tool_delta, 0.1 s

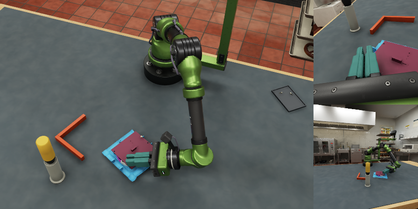R -78 936 582, -97 24 9, 10 0 100, 6. Camera 993, 0 76 65, 100 0 0

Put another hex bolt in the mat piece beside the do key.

R496499500500500500499
